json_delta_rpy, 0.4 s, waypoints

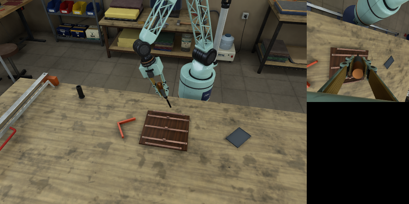R 118 -493 227, 29 25 -92, 71 59 39, 30. Base. Camera 856 -1169 1120, -56 45 -70, 63 78 0

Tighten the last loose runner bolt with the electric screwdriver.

{"arm": {"position": {"x": -84.2, "y": -115.3, "z": -10.1}, "rotation": {"roll": -1.4, "pitch": 2.7, "yaw": -0.2}, "grip": 0.00}}
